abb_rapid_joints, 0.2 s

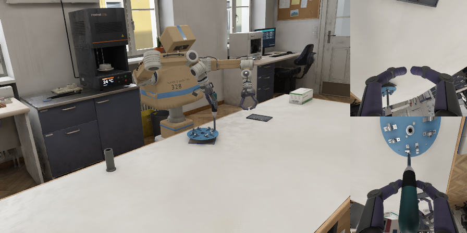R joints 121 21 -105 93 -59 24 10, 456 -79 189, 12 37 -92, -94 34 1, 24, tips 0 -19 145, 0 21 146. L joints 93 50 -85 109 -64 -7 -15, 478 214 96, 37 -37 -85, 91 34 25, 6, tips 0 12 130, 0 -11 130. Torso joints 391. Base. Camera 1536 -1216 643, -75 59 -31, 63 77 -7
T_ROB_R: MoveAbsJ [121.3,20.8,-104.6,92.7,-59.5,24.1,10.4], vmax, fine, tool0;
T_ROB_R: g_MoveTo 24.0;
T_ROB_R: Set_thumb [0.0,-19.5,145.5];
T_ROB_R: Set_index [0.0,21.2,145.6];
T_ROB_L: MoveAbsJ [92.8,50.1,-85.2,109.3,-63.7,-6.8,-15.5], vmax, fine, tool0;
T_ROB_L: g_MoveTo 6.3;
T_ROB_L: Set_thumb [0.0,11.7,130.0];
T_ROB_L: Set_index [0.0,-11.2,130.4];
Set_torso [391.0];
Set_base [0.0,0.0,0.0];

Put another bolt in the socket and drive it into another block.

T_ROB_R: MoveAbsJ [121.4,20.8,-104.6,92.7,-59.5,24.1,10.4], vmax, fine, tool0;
T_ROB_R: g_MoveTo 9.1;
T_ROB_R: Set_thumb [0.0,8.0,132.3];
T_ROB_R: Set_index [0.0,-19.0,123.4];
T_ROB_L: MoveAbsJ [96.2,48.1,-88.3,101.7,-67.7,-0.9,-38.9], vmax, fine, tool0;
T_ROB_L: g_MoveTo 6.5;
T_ROB_L: Set_thumb [0.0,11.7,129.9];
T_ROB_L: Set_index [0.0,-11.3,130.4];
